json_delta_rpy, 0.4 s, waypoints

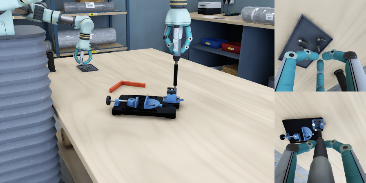R 639 -309 236, -1 -1 -100, 35 -94 1, 22, tips 0 -19 145, 16 10 146, -16 9 146. L 477 426 35, -18 0 -98, -39 -92 7, 11, tips 0 13 132, 11 -7 132, -12 -7 132. Base. Camera 49 -1140 438, 43 84 -34, 89 -46 -1

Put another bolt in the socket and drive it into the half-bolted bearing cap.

{"right": {"position": {"x": 0.0, "y": 0.0, "z": -4.0}, "rotation": {"roll": 0.6, "pitch": 0.0, "yaw": 0.1}, "grip": 0.05, "thumb": {"thumb_x": 2.0, "thumb_y": 24.9, "thumb_z": -13.9}, "index": {"index_x": -29.0, "index_y": -21.8, "index_z": -24.0}, "middle": {"middle_x": 25.0, "middle_y": -13.9, "middle_z": -16.0}}, "left": {"position": {"x": -0.1, "y": 0.1, "z": 0.7}, "rotation": {"roll": -0.4, "pitch": -0.2, "yaw": 0.0}, "grip": 0.08, "thumb": {"thumb_x": 0.0, "thumb_y": 0.1, "thumb_z": 0.1}, "index": {"index_x": 0.2, "index_y": -0.2, "index_z": 0.0}, "middle": {"middle_x": -0.2, "middle_y": -0.2, "middle_z": 0.1}}, "base": {"forward": 0.0, "left": 0.3, "turn_left": 0.0}}
